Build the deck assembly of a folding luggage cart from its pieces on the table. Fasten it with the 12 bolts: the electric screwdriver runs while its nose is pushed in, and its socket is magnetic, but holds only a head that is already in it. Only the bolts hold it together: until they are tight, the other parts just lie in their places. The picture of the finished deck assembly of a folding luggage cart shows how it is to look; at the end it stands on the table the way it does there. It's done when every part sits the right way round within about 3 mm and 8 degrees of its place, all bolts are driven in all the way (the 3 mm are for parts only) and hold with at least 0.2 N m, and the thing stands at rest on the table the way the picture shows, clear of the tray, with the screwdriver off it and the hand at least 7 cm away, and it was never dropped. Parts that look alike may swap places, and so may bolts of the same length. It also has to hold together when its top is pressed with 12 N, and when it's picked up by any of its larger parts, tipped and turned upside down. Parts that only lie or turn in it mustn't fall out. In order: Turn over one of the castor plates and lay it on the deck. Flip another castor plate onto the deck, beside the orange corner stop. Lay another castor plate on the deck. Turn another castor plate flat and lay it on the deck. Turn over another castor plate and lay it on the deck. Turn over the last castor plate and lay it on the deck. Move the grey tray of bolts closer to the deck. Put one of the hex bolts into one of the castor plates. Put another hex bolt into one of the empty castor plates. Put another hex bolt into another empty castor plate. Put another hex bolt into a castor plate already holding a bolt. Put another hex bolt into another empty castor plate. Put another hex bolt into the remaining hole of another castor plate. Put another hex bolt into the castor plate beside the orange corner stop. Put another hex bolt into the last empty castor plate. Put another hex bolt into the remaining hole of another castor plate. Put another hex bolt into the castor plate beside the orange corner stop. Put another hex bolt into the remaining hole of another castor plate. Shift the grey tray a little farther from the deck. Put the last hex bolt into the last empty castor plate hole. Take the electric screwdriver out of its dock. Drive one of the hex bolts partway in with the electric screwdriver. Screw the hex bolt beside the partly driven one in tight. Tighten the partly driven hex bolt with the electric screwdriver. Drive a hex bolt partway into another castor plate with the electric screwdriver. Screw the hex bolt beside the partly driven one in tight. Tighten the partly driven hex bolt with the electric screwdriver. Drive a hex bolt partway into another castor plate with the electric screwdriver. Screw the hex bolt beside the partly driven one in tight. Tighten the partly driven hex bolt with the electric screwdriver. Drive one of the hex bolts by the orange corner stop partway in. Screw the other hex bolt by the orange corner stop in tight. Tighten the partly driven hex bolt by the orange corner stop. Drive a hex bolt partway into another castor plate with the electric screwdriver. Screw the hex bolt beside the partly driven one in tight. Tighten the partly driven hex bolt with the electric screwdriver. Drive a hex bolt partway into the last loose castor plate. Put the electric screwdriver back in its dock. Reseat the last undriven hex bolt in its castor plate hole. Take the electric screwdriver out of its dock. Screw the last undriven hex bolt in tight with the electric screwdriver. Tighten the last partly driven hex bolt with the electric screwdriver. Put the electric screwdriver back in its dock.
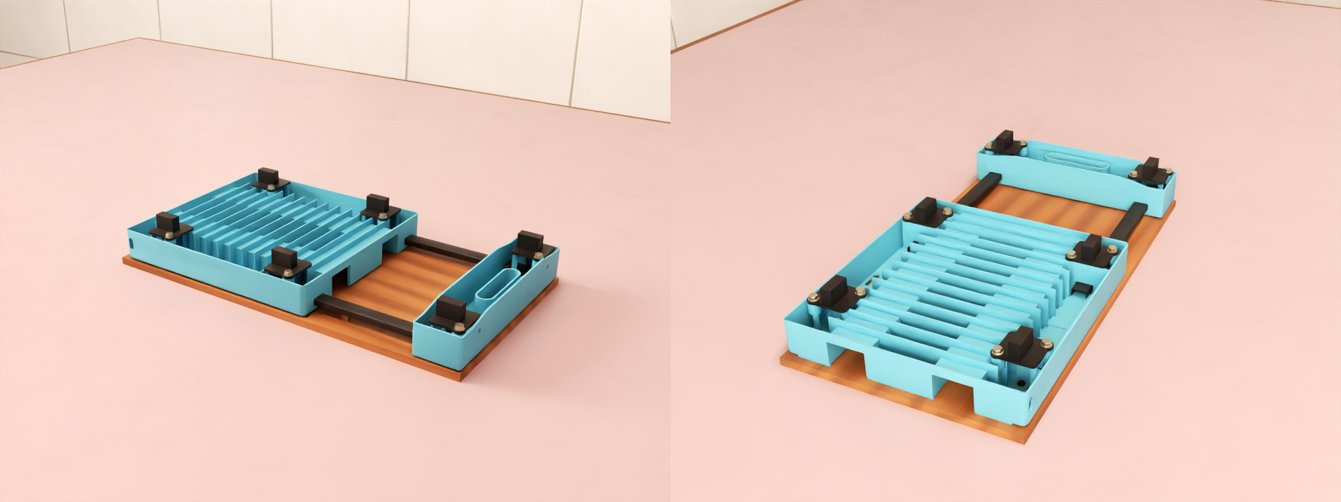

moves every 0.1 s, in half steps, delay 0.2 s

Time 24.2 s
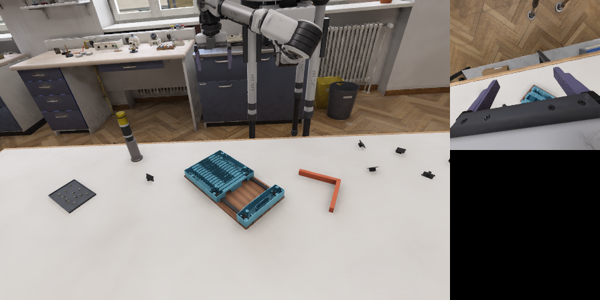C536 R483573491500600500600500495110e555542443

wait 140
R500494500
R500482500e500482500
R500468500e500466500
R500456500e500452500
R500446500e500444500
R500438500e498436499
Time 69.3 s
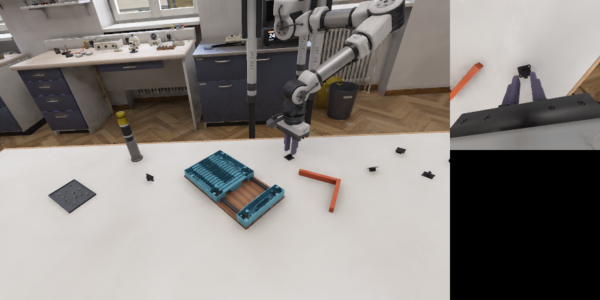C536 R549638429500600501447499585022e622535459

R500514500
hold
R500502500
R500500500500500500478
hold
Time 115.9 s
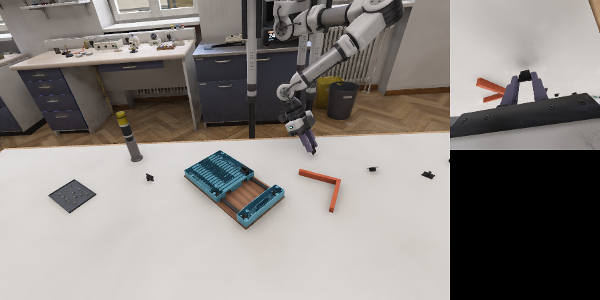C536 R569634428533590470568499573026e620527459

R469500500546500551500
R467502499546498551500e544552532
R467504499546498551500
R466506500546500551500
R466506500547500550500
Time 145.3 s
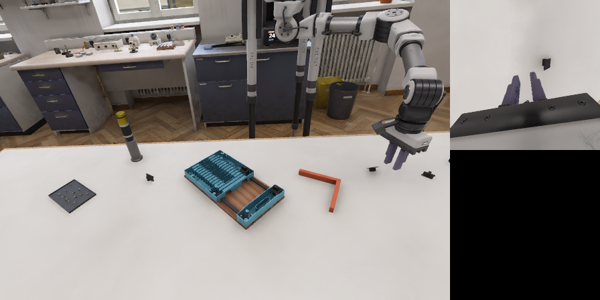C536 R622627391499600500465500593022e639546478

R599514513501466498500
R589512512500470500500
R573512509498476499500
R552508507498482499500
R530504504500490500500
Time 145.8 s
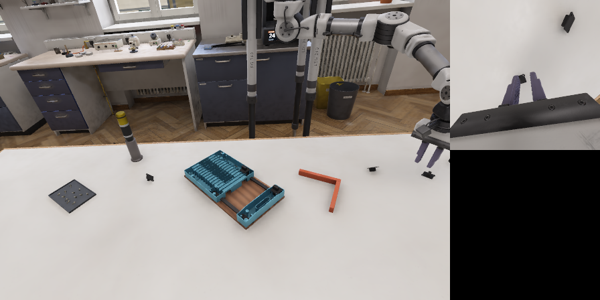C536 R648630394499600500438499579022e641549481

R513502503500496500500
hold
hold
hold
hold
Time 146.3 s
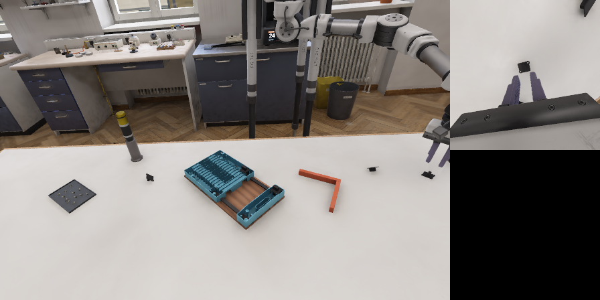C536 R653631395500600500433500574022e641550482

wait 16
R498504499
R498510499500498500500
R498520499
R500532497
R498538496
R498534499
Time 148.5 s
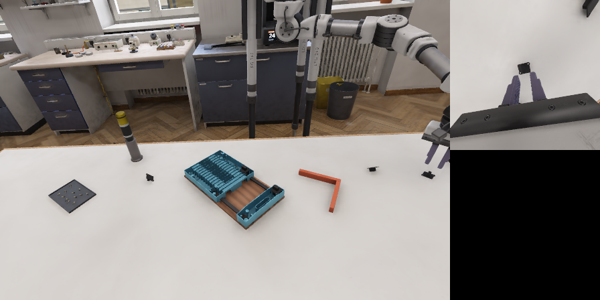C536 R653634395499600500432500574022e641552481

R500526500
R500518500
R500510500
R500504500500498500500
hold
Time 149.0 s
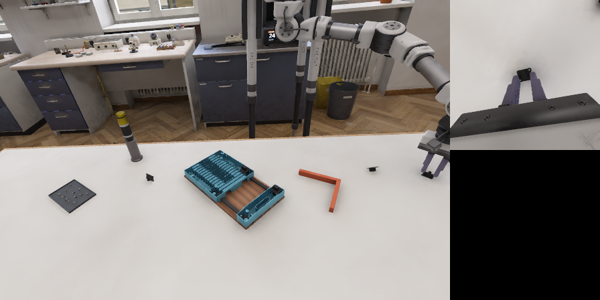C536 R653641394500600500433500574022e640555480

hold
R500500500500500500478
hold
hold
hold
hold
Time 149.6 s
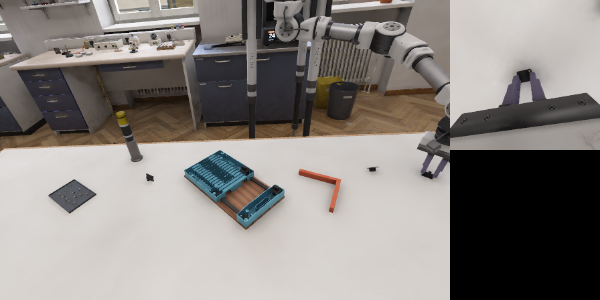C536 R653641394500600500432500573008e639556480

hold
hold
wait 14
R500496500
R500484500
R492470501
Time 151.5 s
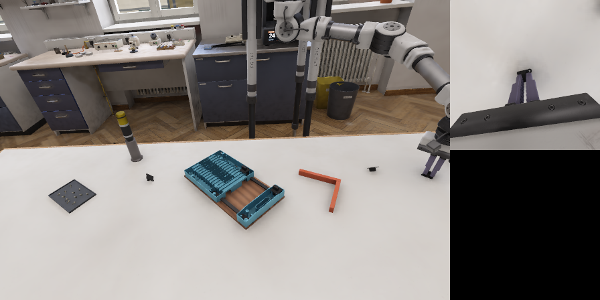C536 R653641394500600500432500573007e640555480

R475458505500502500500
R454454508500508500500
R429458513500518500500
R412464518502526501500
R404470518502530501500
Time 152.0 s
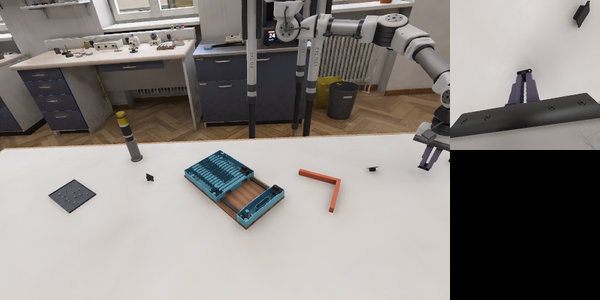C536 R644631396500600500437500577007e642548483

R400476520502532501500
R397482521500532500500
R397488521500532500500
R398490519502532501500
R398492519502532501500
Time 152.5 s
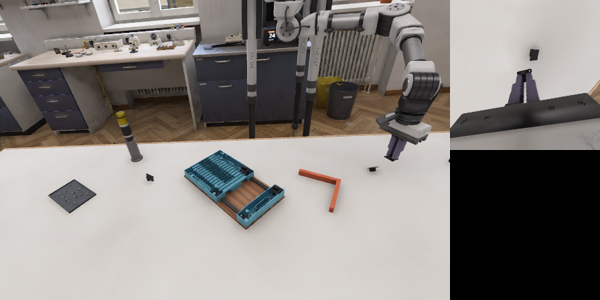C536 R617625402500600500461500592007e643541485

R397494521502530501500
R395494519500530500500
R398496519500530500500
R398496519502528501500
R397498521502528501500
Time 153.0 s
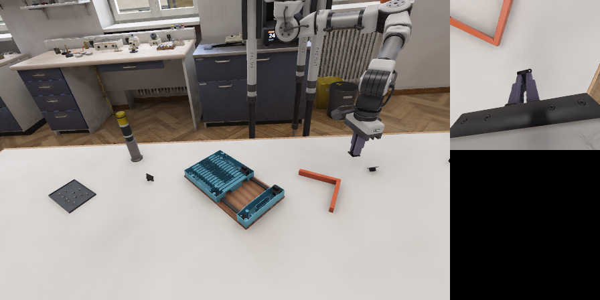C536 R590624407501600500489500599007e639538478

R395498519500528500500
R395498519499528502500
R397500521500528503500
R398502522502528501500
R398502522500528500500e451512449
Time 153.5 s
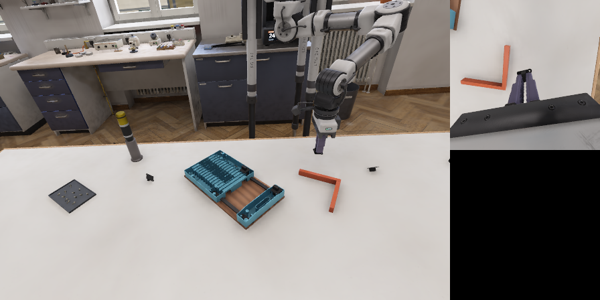C536 R563623412500600500515500599007e630538467

R397502521500528500500
R400502520500528500500
R400506520500528500500
R398506519499526502500
R397506521499526502500
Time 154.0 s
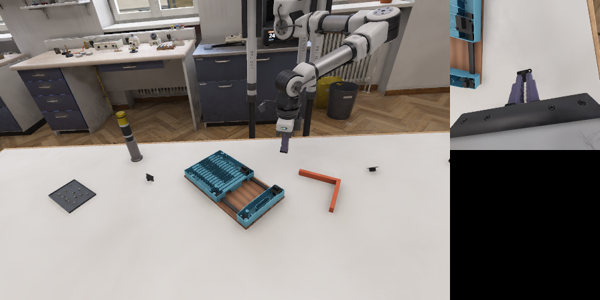C536 R536624418500600501539499592007e615541453

R397504521500526500500
R398504519500528500500
R398506519502528501500
R398508519500526503500
R404508518499524502500
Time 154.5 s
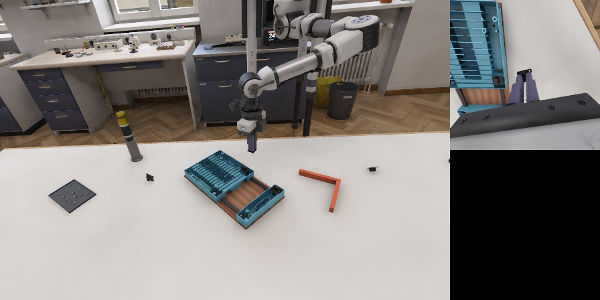C536 R508626423500600501561499579007e593543442

R412508518499522502500
R427508515500518500500
R450506510500512500500
R472502505500508500500
R487500503
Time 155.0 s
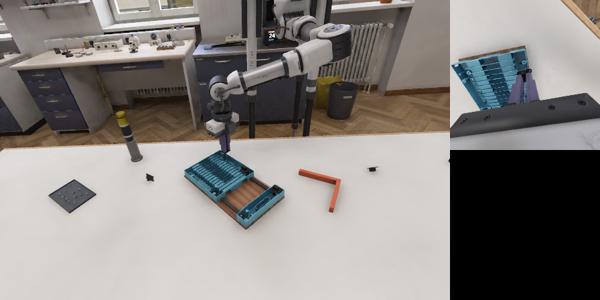C536 R488628427500600501574499567007e574546438

hold
hold
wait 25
R500502500
R502510501
R502518501
